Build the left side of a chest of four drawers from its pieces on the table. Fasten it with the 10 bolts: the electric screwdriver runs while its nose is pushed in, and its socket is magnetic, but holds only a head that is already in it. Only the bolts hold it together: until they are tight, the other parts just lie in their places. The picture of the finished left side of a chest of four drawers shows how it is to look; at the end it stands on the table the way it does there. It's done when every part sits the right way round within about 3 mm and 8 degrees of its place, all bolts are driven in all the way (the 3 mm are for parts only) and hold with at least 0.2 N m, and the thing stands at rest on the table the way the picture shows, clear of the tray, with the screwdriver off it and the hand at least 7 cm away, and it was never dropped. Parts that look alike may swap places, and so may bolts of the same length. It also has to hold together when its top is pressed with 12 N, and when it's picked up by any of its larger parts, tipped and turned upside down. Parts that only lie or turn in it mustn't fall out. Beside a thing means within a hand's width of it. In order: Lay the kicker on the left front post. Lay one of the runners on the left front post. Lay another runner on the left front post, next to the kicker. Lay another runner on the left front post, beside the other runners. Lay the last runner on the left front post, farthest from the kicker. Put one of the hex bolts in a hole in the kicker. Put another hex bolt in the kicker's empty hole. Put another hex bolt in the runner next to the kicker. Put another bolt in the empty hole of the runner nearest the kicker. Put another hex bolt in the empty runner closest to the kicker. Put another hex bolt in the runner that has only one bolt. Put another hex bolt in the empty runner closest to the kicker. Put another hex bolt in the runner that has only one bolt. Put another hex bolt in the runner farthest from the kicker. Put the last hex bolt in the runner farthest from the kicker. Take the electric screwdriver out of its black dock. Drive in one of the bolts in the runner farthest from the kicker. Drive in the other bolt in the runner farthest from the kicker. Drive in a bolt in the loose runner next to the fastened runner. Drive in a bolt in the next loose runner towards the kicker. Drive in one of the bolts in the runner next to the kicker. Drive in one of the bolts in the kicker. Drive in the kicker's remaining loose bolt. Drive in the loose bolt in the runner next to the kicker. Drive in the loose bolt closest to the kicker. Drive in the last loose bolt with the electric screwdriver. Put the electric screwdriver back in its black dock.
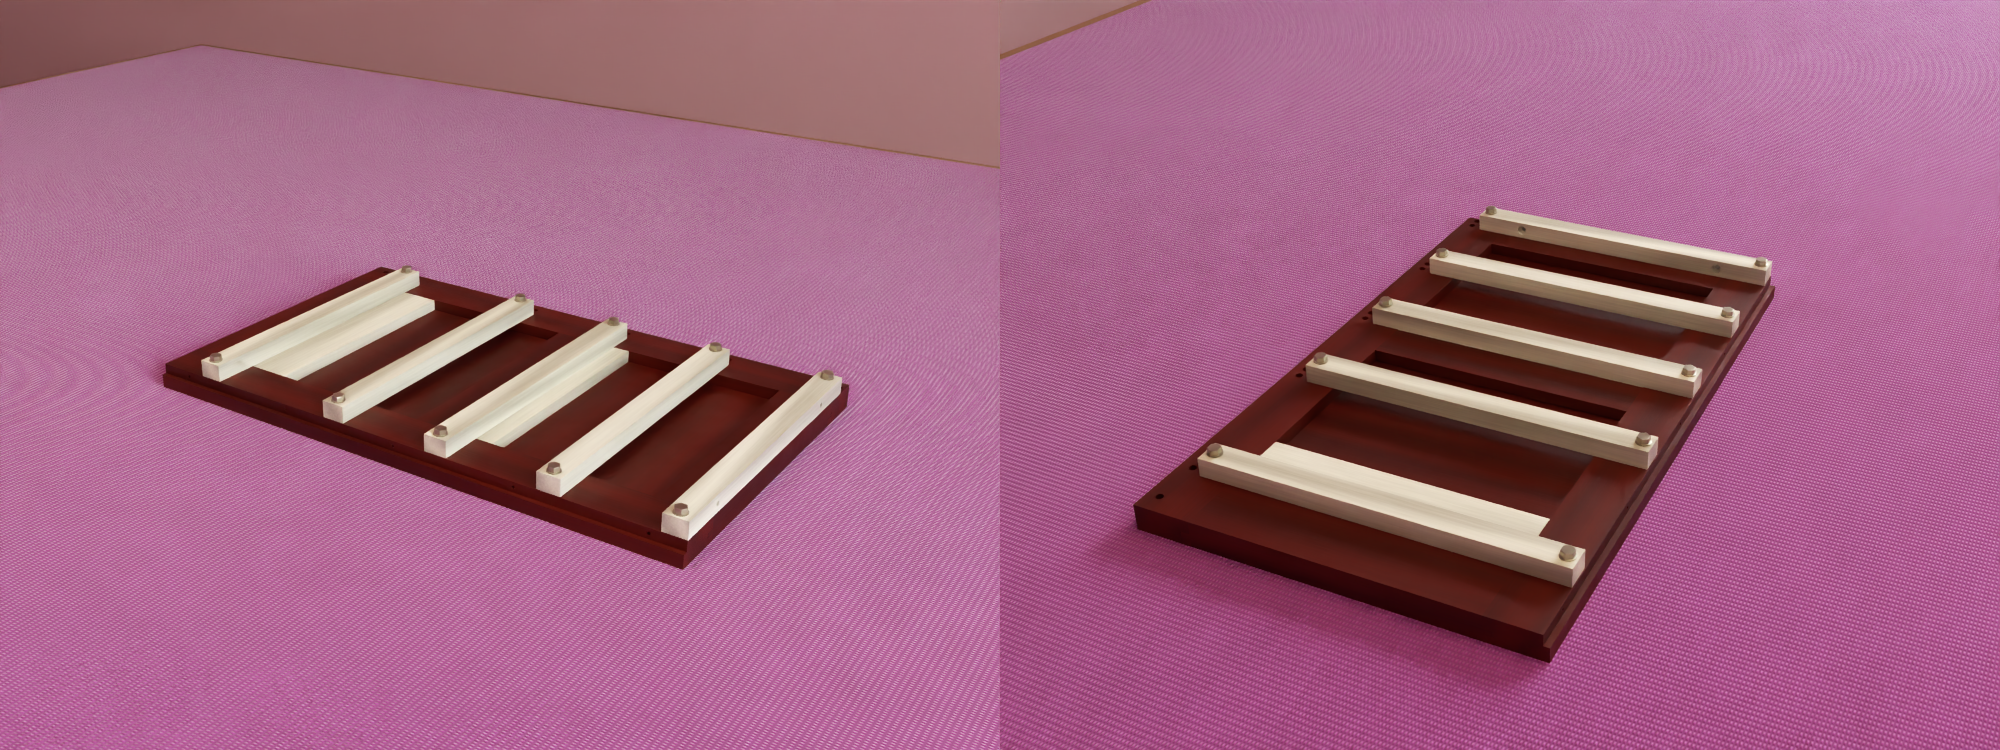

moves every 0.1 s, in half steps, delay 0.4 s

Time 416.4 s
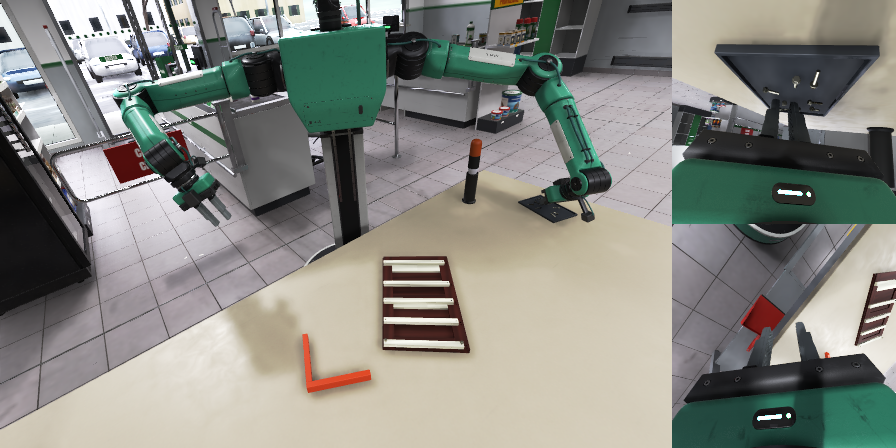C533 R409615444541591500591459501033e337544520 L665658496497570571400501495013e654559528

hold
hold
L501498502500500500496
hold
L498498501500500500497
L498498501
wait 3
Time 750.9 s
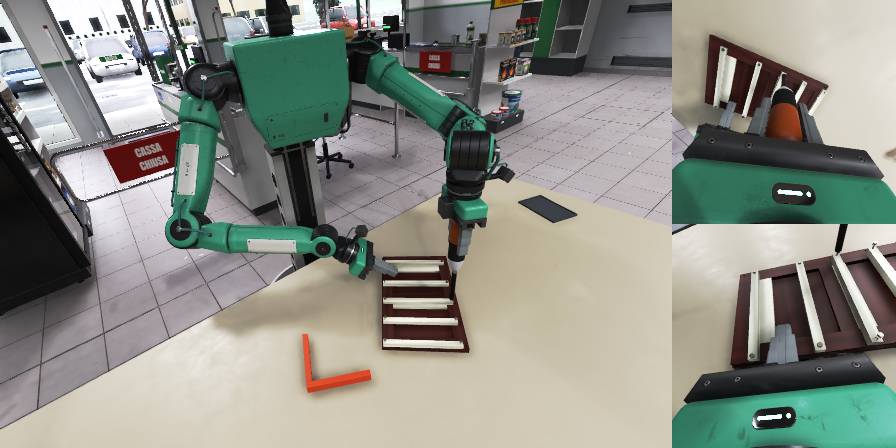C533 R526656421584553490489500401000e388615435 L555614391499600498510498401036e582579479

hold
L501502502
L501502502
hold
hold
hold
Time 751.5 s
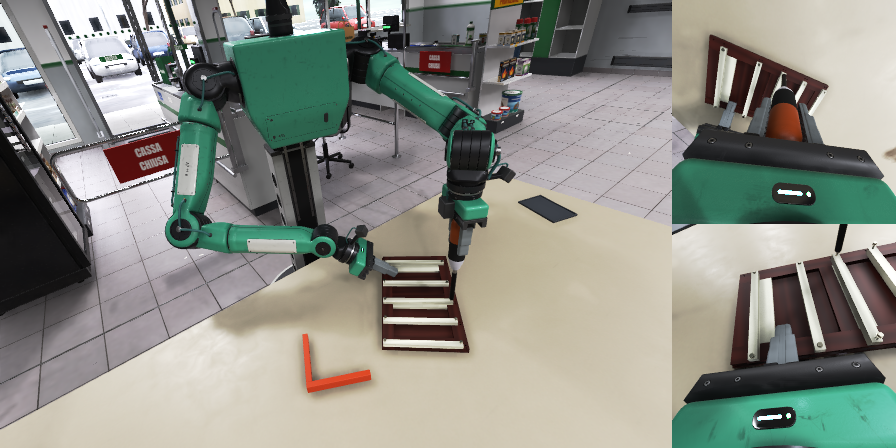C533 R526656421584553490489500401000e388615435 L555614391499600498510498401036e582579479

hold
hold
hold
hold
hold
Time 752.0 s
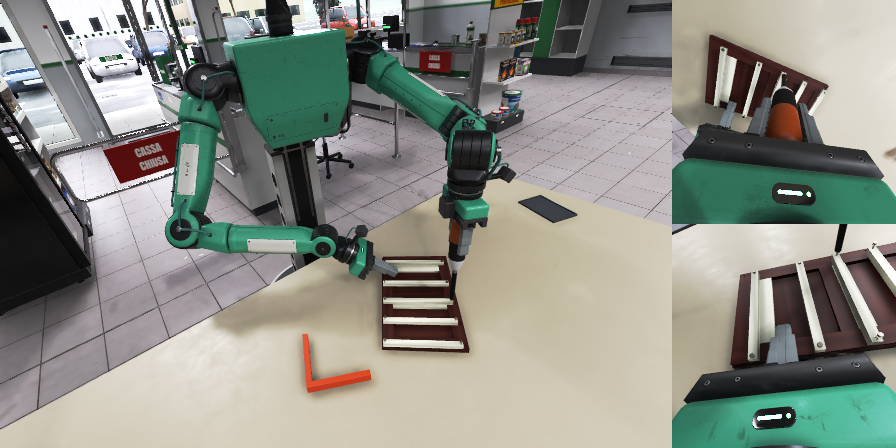C533 R526656421584553490489500401000e388615435 L555614392499600498510498401036e582579479

hold
hold
hold
hold
hold
L499494503
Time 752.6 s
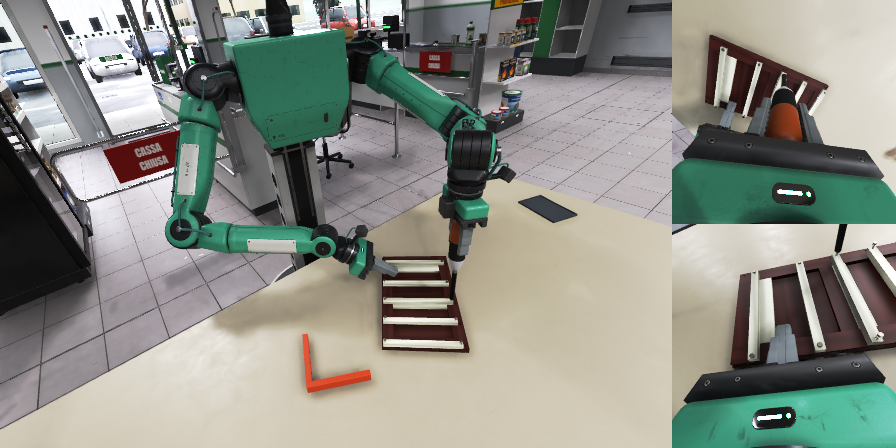C533 R526656421584553490489500401000e388615435 L555614392499600498510498401036e582579479

L499486503
L499478498
L499474498
L506482505
L513492509
L511496507
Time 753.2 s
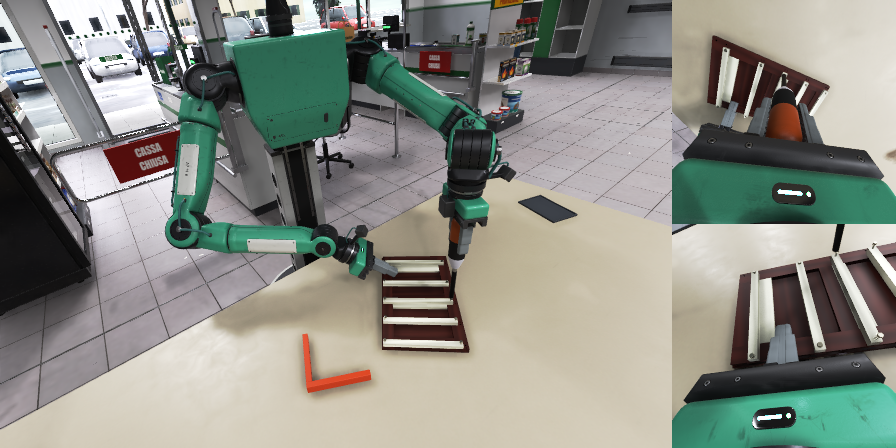C533 R526656421584553490489500401000e388615435 L555613392499600499510500401036e582578479

hold
hold
hold
hold
hold
